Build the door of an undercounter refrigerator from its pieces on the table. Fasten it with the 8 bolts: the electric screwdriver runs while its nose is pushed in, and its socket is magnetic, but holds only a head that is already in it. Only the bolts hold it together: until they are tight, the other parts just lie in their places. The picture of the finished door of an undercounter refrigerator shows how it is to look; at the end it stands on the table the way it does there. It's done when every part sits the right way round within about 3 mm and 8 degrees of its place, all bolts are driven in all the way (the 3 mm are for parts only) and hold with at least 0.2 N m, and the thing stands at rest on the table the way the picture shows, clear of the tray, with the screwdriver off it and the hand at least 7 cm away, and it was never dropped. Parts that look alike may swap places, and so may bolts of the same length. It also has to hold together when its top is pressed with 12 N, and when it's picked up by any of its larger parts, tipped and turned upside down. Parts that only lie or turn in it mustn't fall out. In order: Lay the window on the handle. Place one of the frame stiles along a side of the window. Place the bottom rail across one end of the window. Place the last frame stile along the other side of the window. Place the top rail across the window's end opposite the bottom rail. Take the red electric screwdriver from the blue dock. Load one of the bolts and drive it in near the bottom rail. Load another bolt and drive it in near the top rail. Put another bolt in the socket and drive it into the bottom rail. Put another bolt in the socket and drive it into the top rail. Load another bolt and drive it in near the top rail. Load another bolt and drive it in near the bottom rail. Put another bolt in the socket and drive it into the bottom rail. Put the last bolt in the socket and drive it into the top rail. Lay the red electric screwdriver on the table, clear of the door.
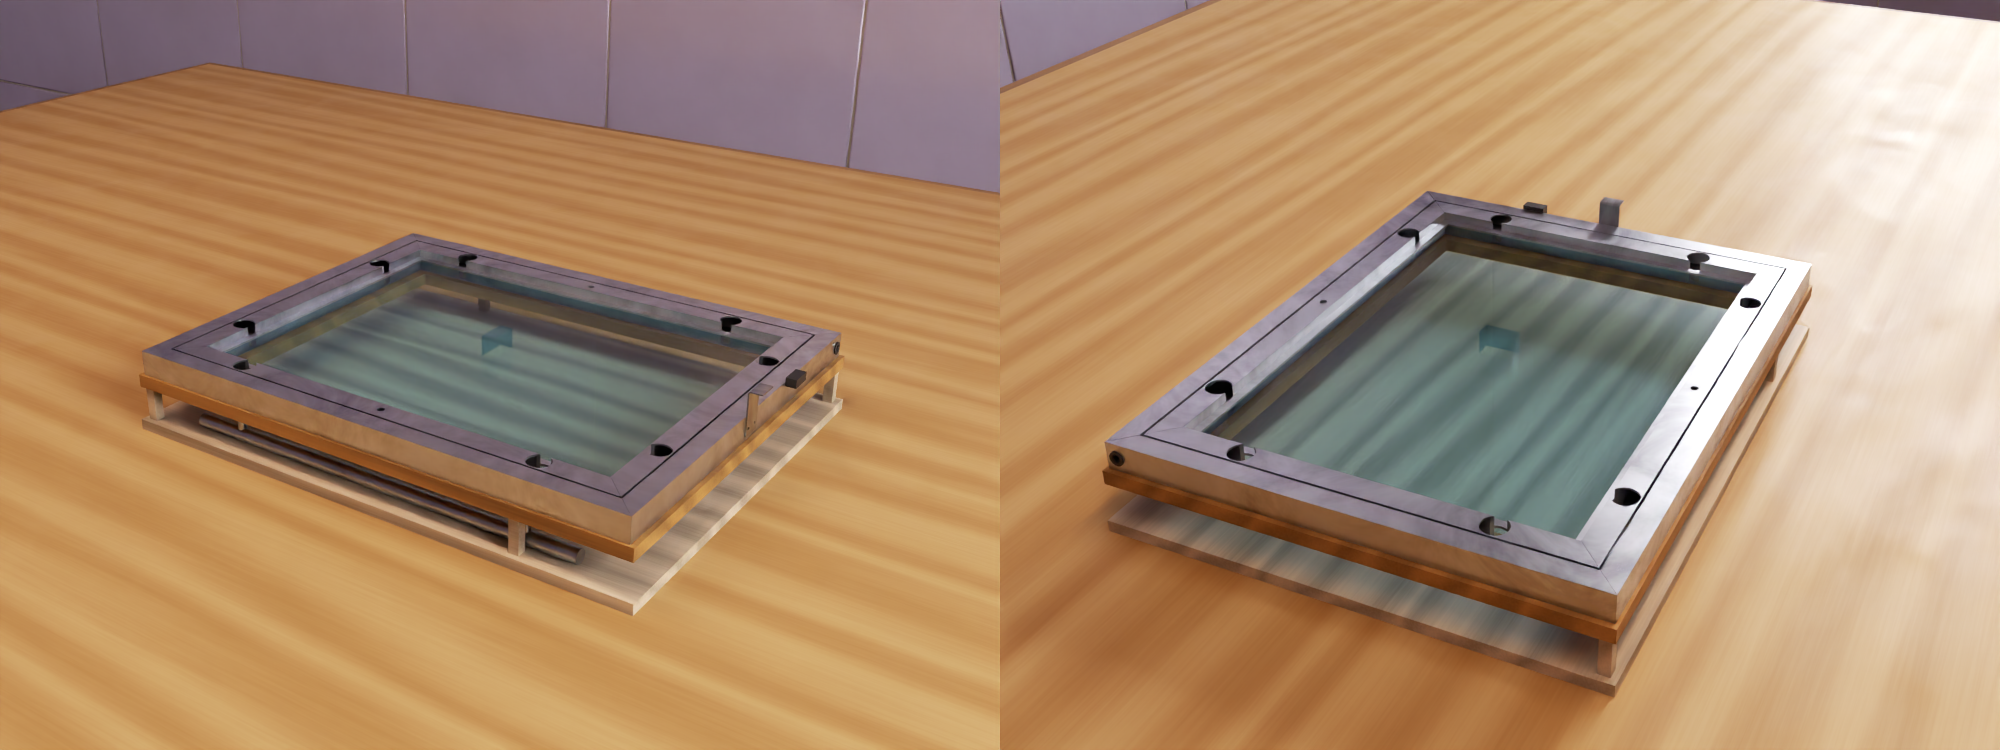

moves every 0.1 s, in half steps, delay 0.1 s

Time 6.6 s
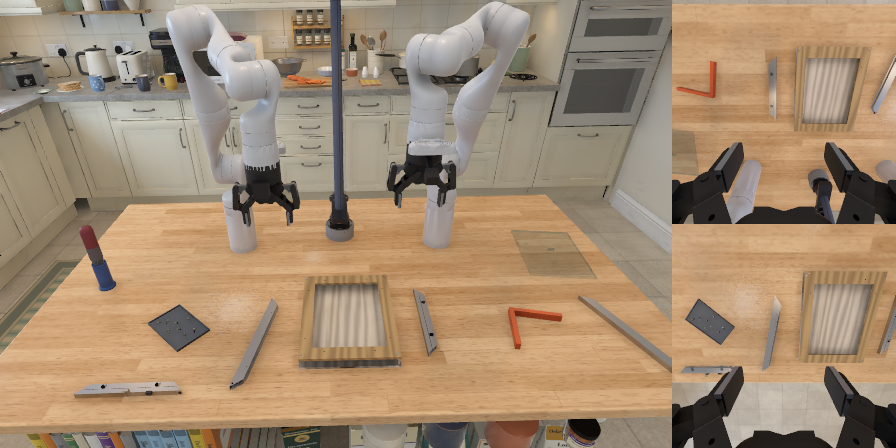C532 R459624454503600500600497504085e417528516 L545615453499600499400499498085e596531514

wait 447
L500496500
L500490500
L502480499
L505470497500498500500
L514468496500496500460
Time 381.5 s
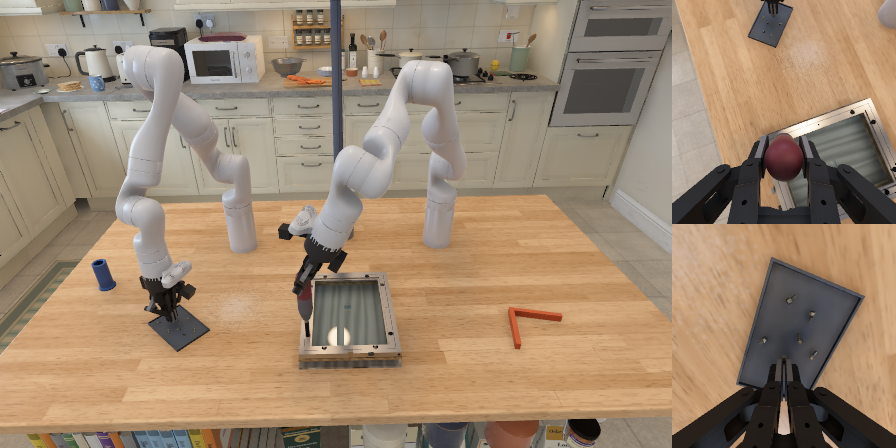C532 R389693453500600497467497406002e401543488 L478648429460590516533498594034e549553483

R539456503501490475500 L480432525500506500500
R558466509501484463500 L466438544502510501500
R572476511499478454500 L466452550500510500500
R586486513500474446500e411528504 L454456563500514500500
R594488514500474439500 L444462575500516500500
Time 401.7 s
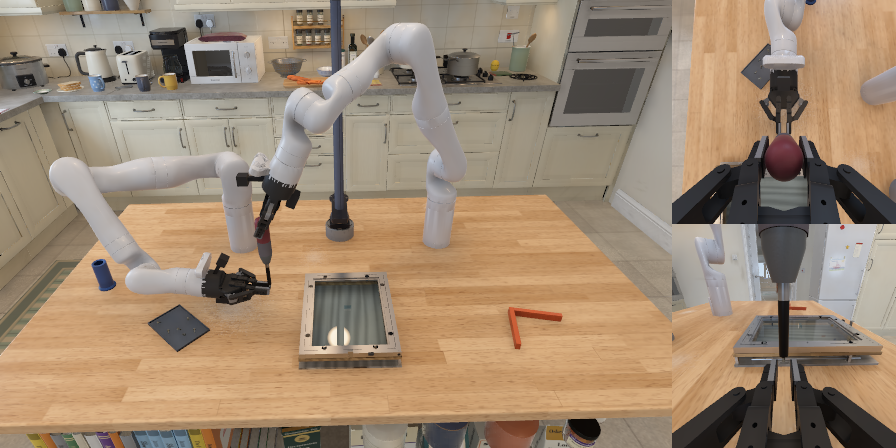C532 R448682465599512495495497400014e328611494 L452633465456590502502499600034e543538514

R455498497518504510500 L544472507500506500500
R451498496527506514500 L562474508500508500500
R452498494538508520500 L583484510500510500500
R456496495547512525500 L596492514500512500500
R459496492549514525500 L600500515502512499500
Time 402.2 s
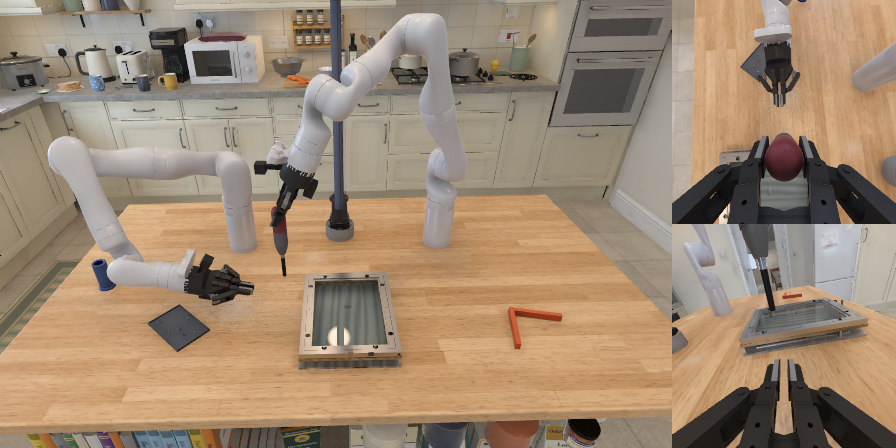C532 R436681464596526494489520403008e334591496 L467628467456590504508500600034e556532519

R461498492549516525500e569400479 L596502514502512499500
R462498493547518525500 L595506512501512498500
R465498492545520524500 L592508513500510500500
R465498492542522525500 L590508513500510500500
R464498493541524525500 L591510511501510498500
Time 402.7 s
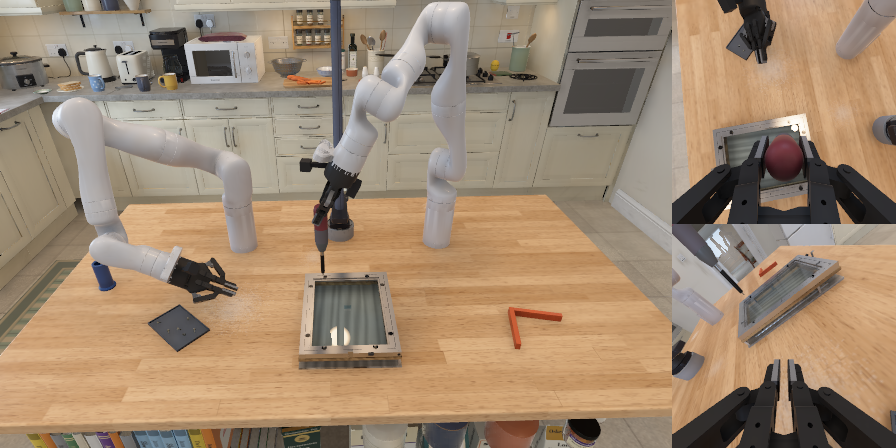C532 R426680462587549495465554423008e351568492 L492629471457590509518499598034e569528525

R462500495539526524500 L591512511501512498500
R462502495539528524500 L588514512501512498500
R465500492539530524500 L586514511501510498500
R465502492538530526500e585452482 L583518510502510499500
R461502492537534528500e607454470 L576522510502508501500
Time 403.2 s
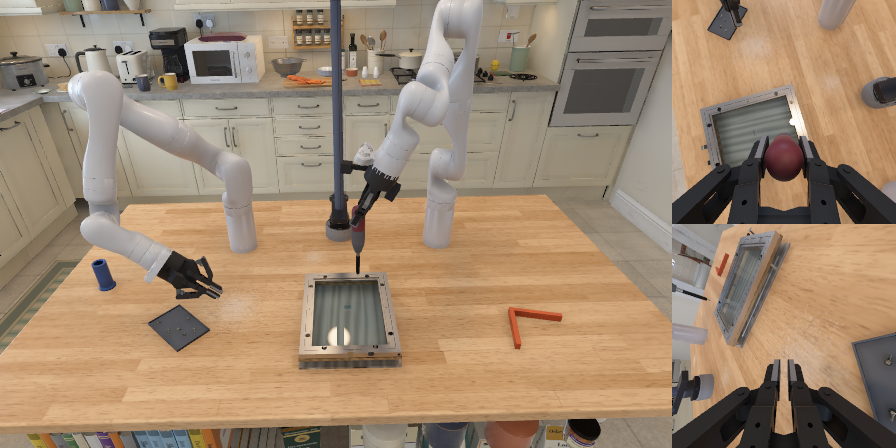C532 R416680460573568496437565458008e368554491 L515633474459590513528499596034e576526529

R457502491537540528500e619458465 L564528509501508498500
R456502493537544530500e619468467 L546526508501506498500
R457504491535546529500e618478469 L530524503
R457504491533546531500e614488470 L514518502
R457506491531546530500e612498467 L504512501
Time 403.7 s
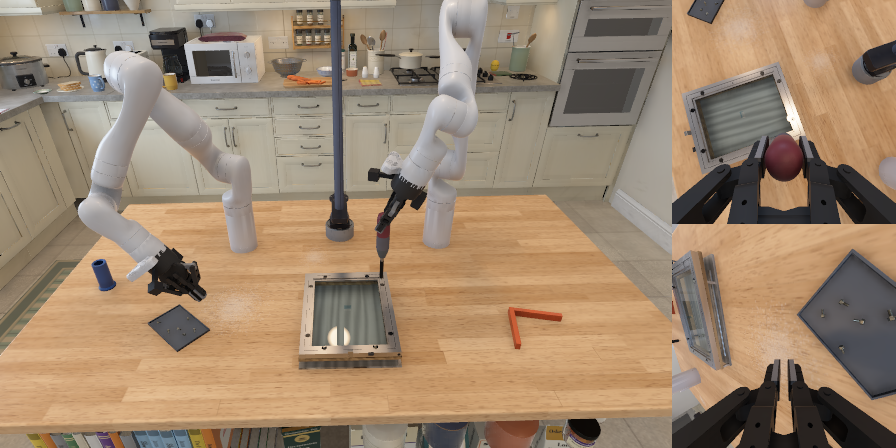C532 R405681457552585498415552508008e398547482 L528640476459590516533499594034e578526528

R457506491526548531500e612508467
R457508491524550530500e613518463
R459508492520548529500e602522468
R461508492517546528500
R460508494513546527500
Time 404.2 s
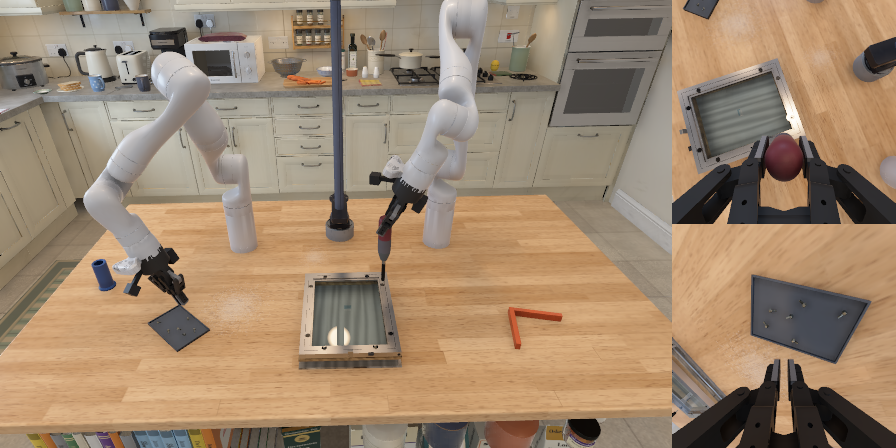C532 R394683455528596500420523555008e423551475 L528641476460590516533498594034e577527528

R462508495513548527500e562516489
R462510495511548526500
R464514493507544525500
R468520496506538521500
R478522496504528516500
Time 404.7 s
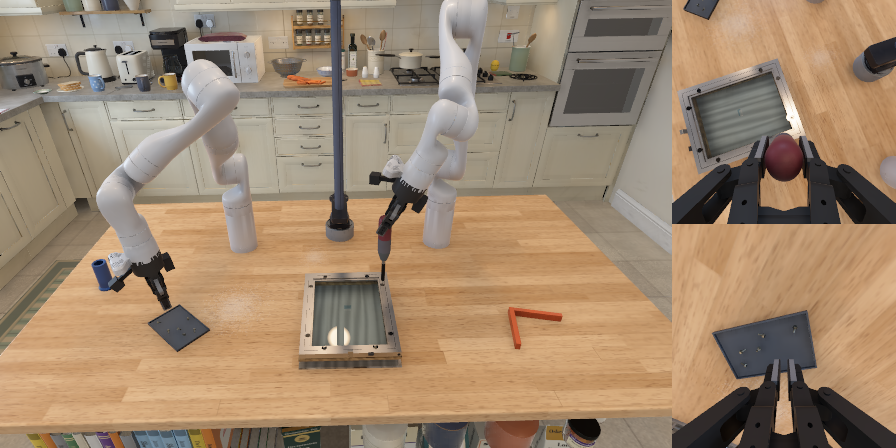C532 R384685453506600502447502585008e436556472 L528641476460590516533498594034e577527528

R484522497503518511500e530530478
R494518498502508507500
R498514499
hold
hold
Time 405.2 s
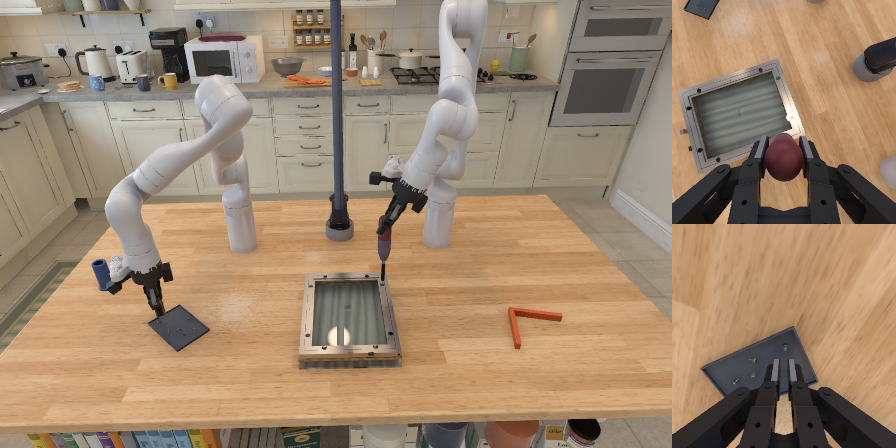C532 R381690453499600503457497590008e440561468 L528641476459590516533498594034e577527528

hold
hold
hold
hold
hold
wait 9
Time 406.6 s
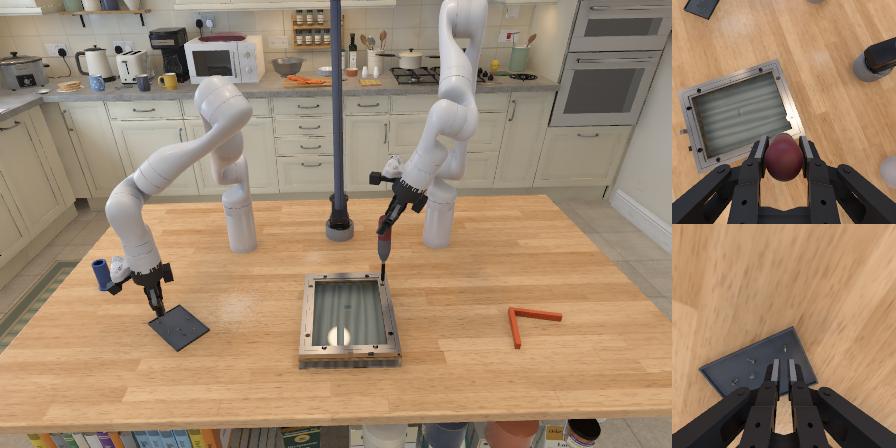C532 R381690453499600503457497590008e440561468 L528641476459590516533498594034e577527528

hold
hold
hold
hold
hold
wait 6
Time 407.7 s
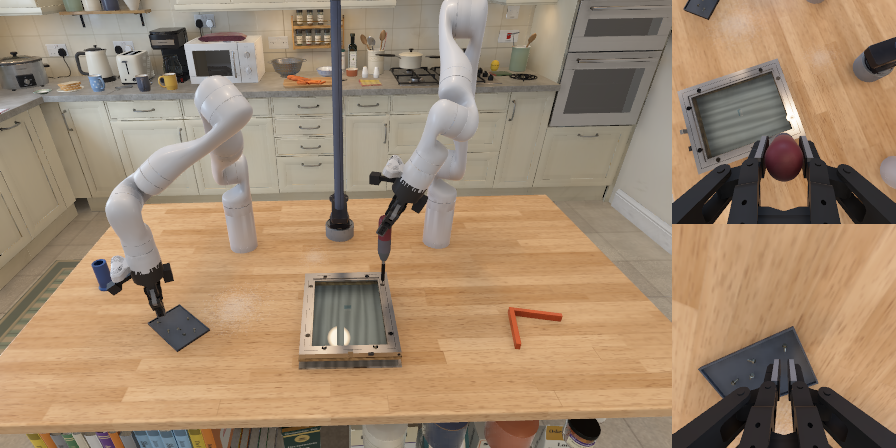C532 R381690453499600503457497590008e440561468 L528641476459590516533498594034e577527528

hold
hold
hold
hold
hold
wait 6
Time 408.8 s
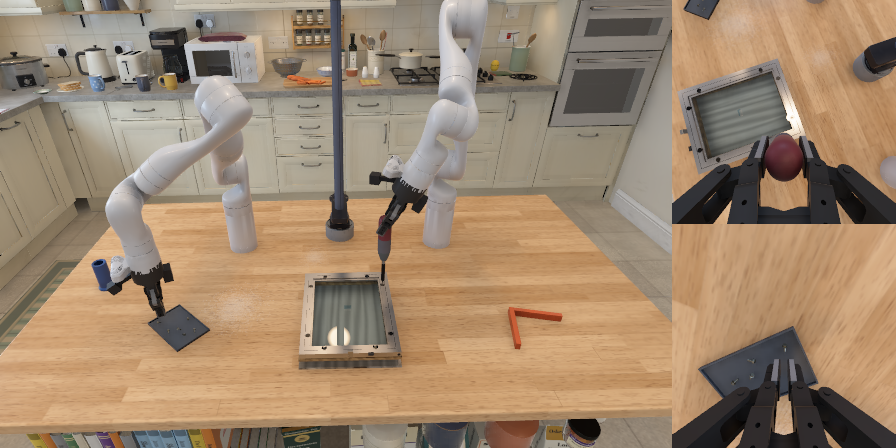C532 R381690453499600503457497590008e440561468 L528641476459590516533498594034e577527528

hold
hold
hold
hold
hold
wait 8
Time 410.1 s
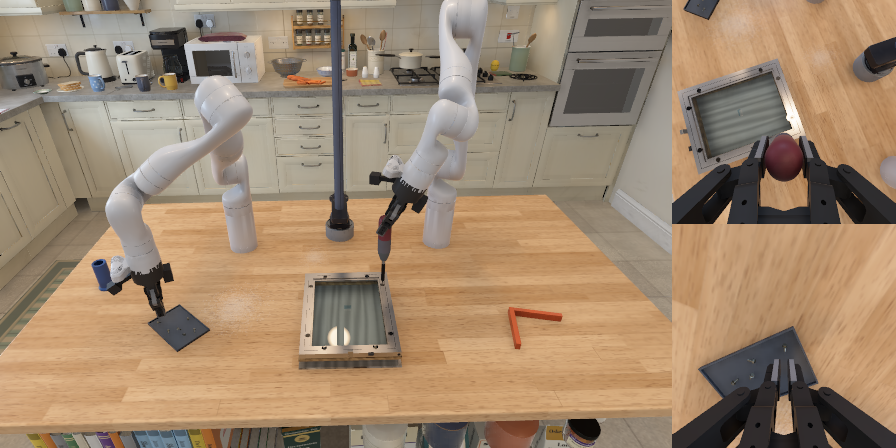C532 R381690453499600503457497590008e440561468 L528641476459590516533498594034e577527528

hold
hold
hold
hold
hold
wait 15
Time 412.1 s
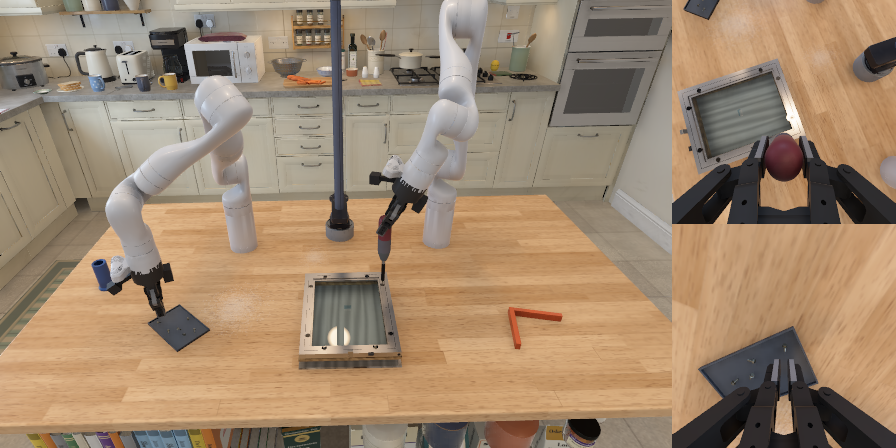C532 R381690453499600503457497590008e440561468 L528641476459590516533498594034e577527528

hold
hold
hold
hold
hold
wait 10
